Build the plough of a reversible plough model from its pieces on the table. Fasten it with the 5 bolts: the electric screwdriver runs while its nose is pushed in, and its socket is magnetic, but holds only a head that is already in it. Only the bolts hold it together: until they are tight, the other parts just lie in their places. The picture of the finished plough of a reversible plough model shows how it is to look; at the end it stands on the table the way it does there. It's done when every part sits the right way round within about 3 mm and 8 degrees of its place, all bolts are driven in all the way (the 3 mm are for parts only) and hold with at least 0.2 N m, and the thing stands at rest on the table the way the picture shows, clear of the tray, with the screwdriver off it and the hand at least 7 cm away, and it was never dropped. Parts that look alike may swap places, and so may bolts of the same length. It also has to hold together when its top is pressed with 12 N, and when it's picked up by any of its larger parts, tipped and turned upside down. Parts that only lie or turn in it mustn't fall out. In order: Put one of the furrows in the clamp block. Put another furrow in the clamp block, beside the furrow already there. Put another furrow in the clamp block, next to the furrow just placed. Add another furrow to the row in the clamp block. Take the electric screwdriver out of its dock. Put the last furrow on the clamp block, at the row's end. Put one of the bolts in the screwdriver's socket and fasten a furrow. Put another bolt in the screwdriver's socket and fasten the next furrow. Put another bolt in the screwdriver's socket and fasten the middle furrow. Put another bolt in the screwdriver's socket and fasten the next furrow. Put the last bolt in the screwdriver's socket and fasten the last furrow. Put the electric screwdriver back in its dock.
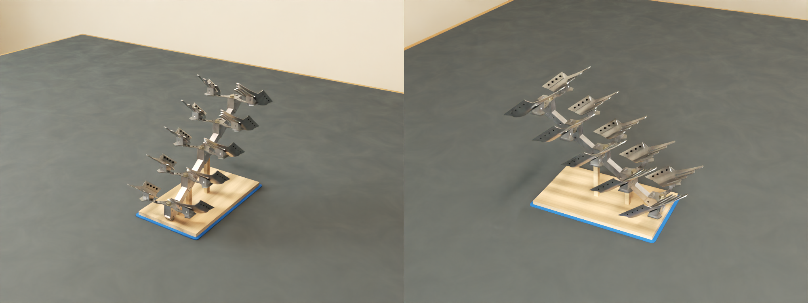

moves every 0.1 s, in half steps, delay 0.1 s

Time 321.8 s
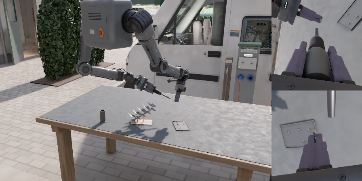C518 R572671696476592471506532595002e534587645 L532651707588545486455574450037e405602684

R497500515486544487500 L500498500
R498500513490530490500
R499500507494520494500
R499500503498510496500
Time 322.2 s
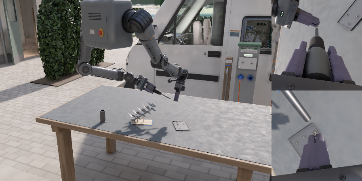C518 R571671699475592470536538585002e535583650 L532651707588545486455574450037e405602684

hold
R500500500500500500500
hold
hold
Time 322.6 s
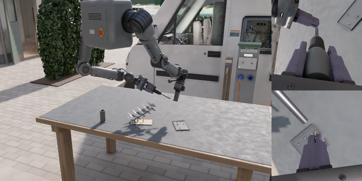C518 R571671699475592470540538583002e535583650 L532651707588545486455574450037e405602684

hold
hold
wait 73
L504498498
L506500494
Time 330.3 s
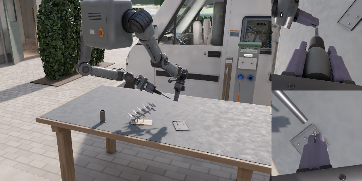C518 R571671699475592470540538583002e535583650 L532651707588545486454574450037e405602684

L510502493
L513504495
L514506497
L515506499
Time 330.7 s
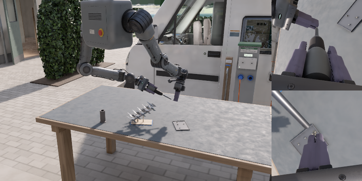C518 R571671699475592470540538583002e535583650 L535653706588545486455574450037e407603684

L513504500
L511502499
L506502499
R500498500 L503502501
